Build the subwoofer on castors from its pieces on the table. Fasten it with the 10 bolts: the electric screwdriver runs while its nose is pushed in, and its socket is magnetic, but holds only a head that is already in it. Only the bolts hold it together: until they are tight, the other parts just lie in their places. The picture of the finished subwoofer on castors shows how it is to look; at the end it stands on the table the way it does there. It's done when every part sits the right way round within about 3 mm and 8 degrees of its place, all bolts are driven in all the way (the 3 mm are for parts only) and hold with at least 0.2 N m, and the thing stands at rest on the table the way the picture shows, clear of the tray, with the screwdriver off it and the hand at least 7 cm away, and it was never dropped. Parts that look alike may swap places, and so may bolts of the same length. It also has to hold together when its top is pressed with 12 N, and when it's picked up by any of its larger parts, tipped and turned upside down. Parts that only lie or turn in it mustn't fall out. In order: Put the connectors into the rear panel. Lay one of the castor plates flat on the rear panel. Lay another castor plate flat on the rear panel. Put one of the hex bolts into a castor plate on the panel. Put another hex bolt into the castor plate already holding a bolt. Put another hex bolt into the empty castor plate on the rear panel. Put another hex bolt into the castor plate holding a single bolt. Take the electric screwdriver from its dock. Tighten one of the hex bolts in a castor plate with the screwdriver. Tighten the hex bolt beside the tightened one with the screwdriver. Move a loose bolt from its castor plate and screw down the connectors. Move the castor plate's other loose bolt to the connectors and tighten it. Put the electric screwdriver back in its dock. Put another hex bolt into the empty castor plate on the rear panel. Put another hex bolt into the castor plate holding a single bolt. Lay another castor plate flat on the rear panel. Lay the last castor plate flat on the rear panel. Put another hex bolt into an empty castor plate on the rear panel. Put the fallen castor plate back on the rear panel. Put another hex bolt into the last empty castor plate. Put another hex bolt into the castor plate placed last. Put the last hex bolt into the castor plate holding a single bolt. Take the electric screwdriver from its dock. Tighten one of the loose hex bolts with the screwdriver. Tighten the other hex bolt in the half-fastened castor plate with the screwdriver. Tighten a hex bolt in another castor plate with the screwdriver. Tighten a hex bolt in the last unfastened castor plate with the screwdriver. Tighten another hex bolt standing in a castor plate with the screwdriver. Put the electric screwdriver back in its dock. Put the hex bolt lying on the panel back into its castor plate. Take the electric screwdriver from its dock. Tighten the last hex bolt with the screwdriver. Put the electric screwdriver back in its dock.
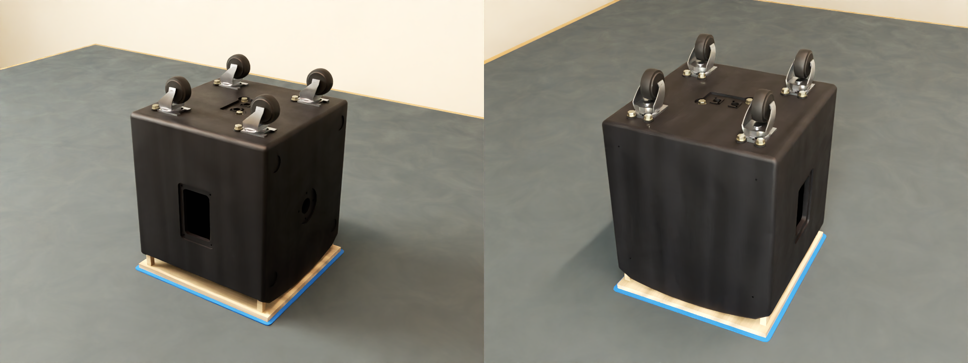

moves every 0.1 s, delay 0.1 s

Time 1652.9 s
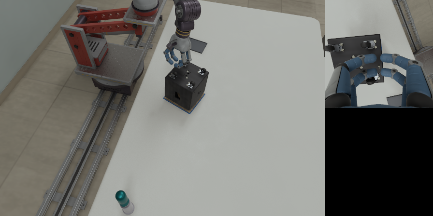C558 R514701436486597482421500562007t518488631i518511631m482511630r482489631e492598527

R501511499499488500500
R500510499499493500500
R500508500
R500506500
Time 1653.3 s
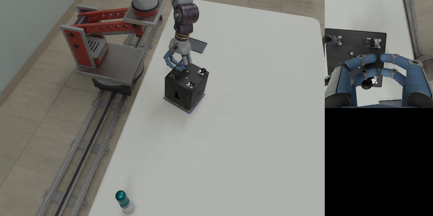C558 R514706436489597480413500549007t518488631i518511631m482511630r482489631e492598526

R500503500
hold
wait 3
R500501500
hold
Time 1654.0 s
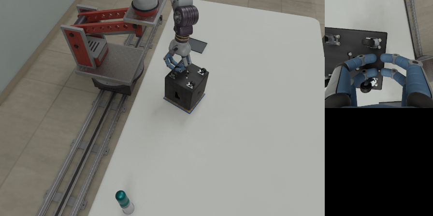C558 R514707436489597479413500549007t518488631i518511631m482511630r482489631e493599525

hold
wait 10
R500499500
R500499500500502501500
R500499500499503501500
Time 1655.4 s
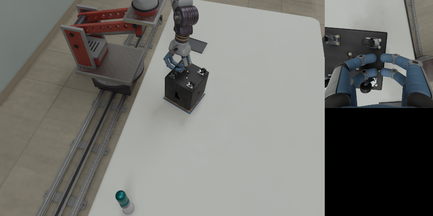C558 R514707436489597480413500549007t518488631i518511631m482511630r482489631e493599525

R500500500
R499500500500501500500
hold
R500500500
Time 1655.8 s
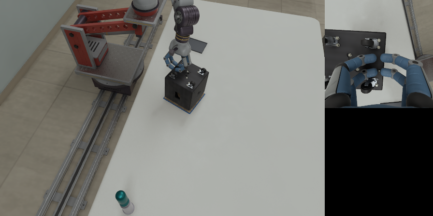C558 R514707436487597479414500551007t518488631i518511631m482511630r482489631e493599525

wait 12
Rt500504500i500497500m500497500r500503500
Rt500506500i500495500m500495500r500505500
hold
Rt500505500i500495500m500498500r500502500
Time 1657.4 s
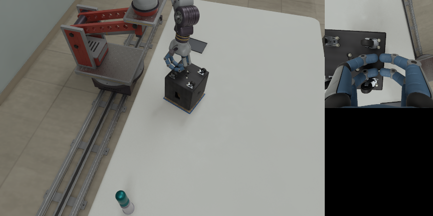C558 R514707436487597479414500551000t518492631i518508631m482509631r482491631e493599525

Rt500500499i500499499m500498498r500502498
Rr500502498
hold
hold
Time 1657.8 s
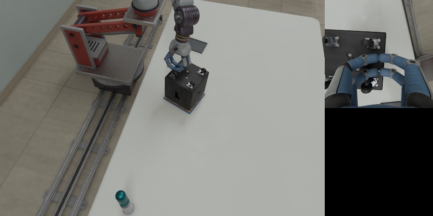C558 R514707436487597479414500551000t518493630i518507630m482509631r482491631e493599525

hold
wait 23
R500499500t500501499i500498499m500496498r500503498
R500496500i500497498m500495498r500504498
R500492499t500502499r500505498
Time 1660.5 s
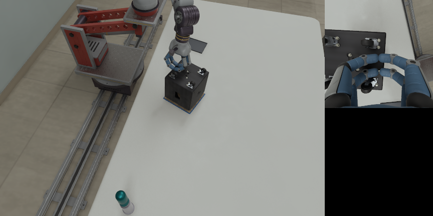C558 R514707436487597479414500551000t518493630i518507630m482509631r482491630e493599525

R500487499500498500500
R500484499500494500500m500495497r500505497
R502484499499489500500t500501499r500505497
R504488499499483500500
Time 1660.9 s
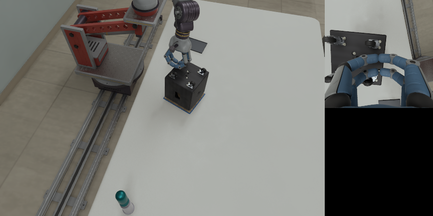C558 R514701435489597478411500546000t518493630i518506630m482509631r482491631e492597527

R506492498499475499500
R507494498498470499500
R507495499498467499500
R508495501498466499500
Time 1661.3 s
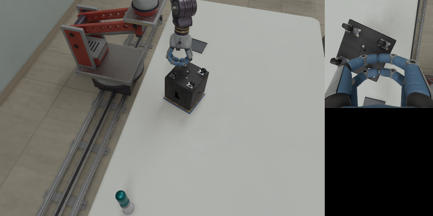C558 R517698435498597474401501511000t518493630i518506629m482509631r482491631e490595530

R507496501499466499500
R507496502499466499500
R506496503498466498500
R506495504498466498500
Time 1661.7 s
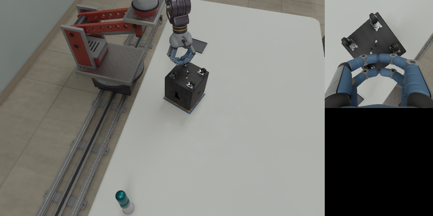C558 R521696435512596475407502463000t518493630i518506629m482509631r482491631e488593531

R506496504499468499500
R505496505499469499500
R504495506498468499500
R504495506498467499500
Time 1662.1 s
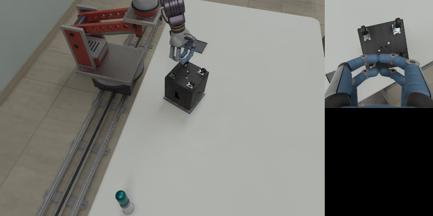C558 R523694438524595481434502425000t518493630i518506629m482509631r482491631e485593531

R504497506499466499500
R504498506499466498500
R504499506498467498500
R503499507498470497500
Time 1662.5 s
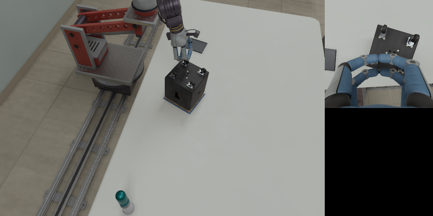C558 R525693441532594493476501403000t518493630i518506629m482509631r482491631e484594529

R502500507499477494500
R501501506499484490500
R500502505500491487500
R499502503501496486500
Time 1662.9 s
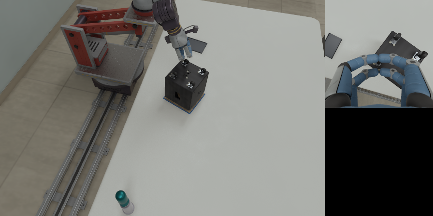C558 R526693444542591502506499400000t518493630i518506629m482509631r482491631e483596526

R499502501501499486500
R498502501501500486500
R498503500501501485500
R498503500501500484500
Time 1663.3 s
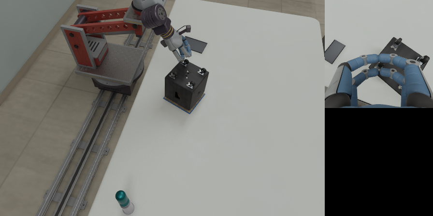C558 R526693444560580504508499400000t518493630i518506629m482509631r482491631e479597524

R497504500501500484500
R496504500501500485500
R497504500501500485500
R497504501501500484500
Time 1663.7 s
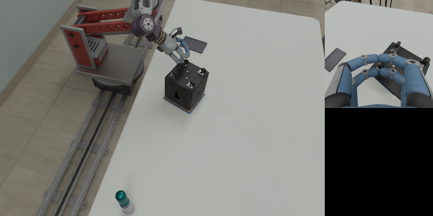C558 R526695445576565506508499400000t518493630i518506629m482509631r482491631e474600519

R497503501501500484500
R497504500501500484500
R497504500501500485500
R497505500501500486500
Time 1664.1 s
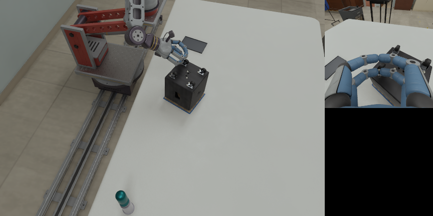C558 R525696445588546506508499400000t518493630i518506629m482509631r482491631e470605514

R498504500501500487500
R498504499501500488500
R498503499501500491500
R499503500501500494500
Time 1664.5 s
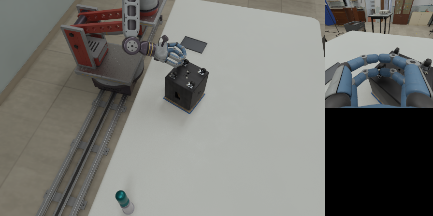C558 R524697445595530507507499400000t518493630i518506629m482509631r482491631e467611508

hold
hold
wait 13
R499502500i500499499m500496498r500504498
R499504500t501500500m500497498r500503498
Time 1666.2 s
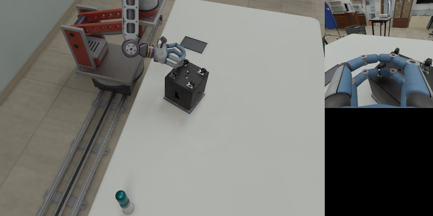C558 R524697445596526507508500400000t518493630i518506629m482509631r482491631e466613506

R499505500t501500500i500499500
R499505500t500499500i500499500
Rt499500500
R499502500r500502499
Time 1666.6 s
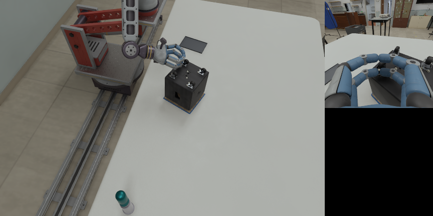C558 R524699445596526507508500400000t519493630i518507630m482509631r482491631e466614505

Rt500501500i500500499m500498499
hold
hold
Ri500499500
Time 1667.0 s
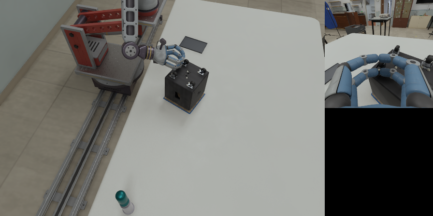C558 R523699445596526507508500400000t518493630i518507629m482509631r482491631e466614505

Ri500499500
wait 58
R500501500
R500502500
R500503500
hold
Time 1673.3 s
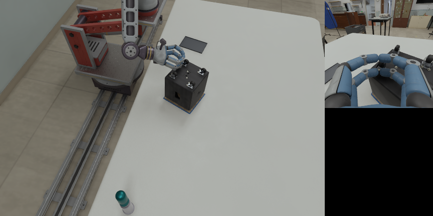C558 R523700445596526507508500400000t518493630i518507630m482509631r482491631e466615505

R500502500
hold
hold
hold
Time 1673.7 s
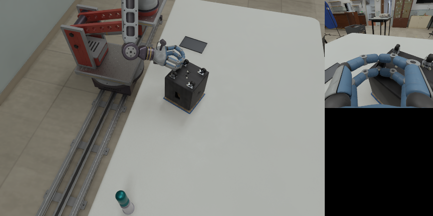C558 R523701445596526507508500400000t518493630i518507630m482509631r482491631e466615504

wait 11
R500501499
R500502499
R501502499
R501502500
R501502501
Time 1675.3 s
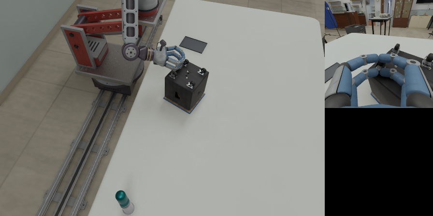C558 R524701444596526507508500400000t518493630i518507630m482509631r482491631e466616504

hold
hold
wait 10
R500501500
hold
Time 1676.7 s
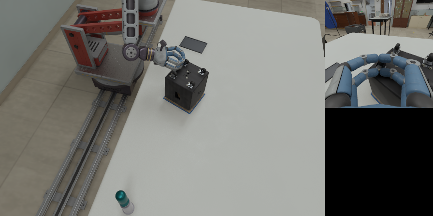C558 R524702445596526507508500400000t518493630i518507630m482509631r482491631e466616504

hold
hold
hold
hold
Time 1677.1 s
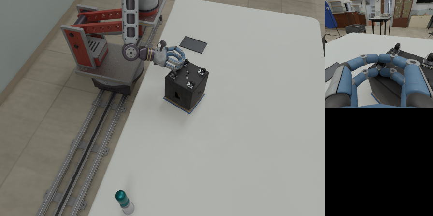C558 R524702445596526507508500400000t518493630i518507630m482509631r482491631e466616504

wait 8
R500501500
hold
hold
hold
hold
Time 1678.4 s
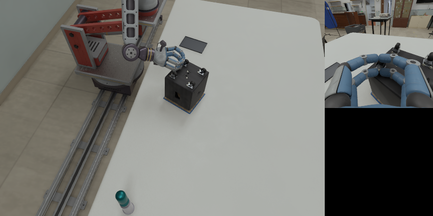C558 R524702445596526507508500400000t518493630i518507630m482509631r482491631e466616504

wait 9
R501501500
hold
R500501500
hold
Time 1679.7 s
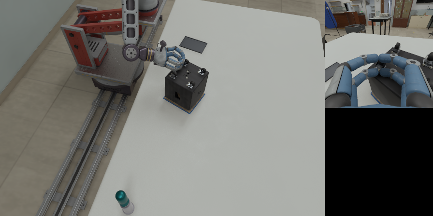C558 R524702445596526507508500400000t518493630i518507630m482509630r482491631e466616504

R500501499
hold
hold
R500500500t500499500i500501500m500499499r500501499
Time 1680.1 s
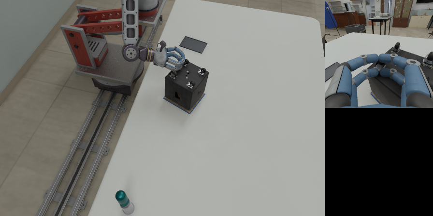C558 R523702444596526507508500400000t518493630i518507630m482509630r482491631e466616503

Rt500497501i500503501m500501500r500499500
Ri500504501m500502500r500498500
Rt500497500
hold
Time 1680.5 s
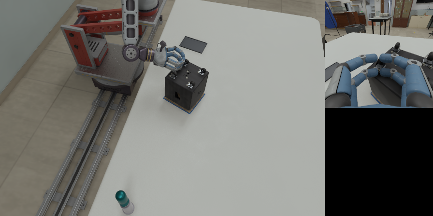C558 R523702444596526507508500400004t518490631i518510630m482510630r482490631e466616504

hold
hold
hold
hold
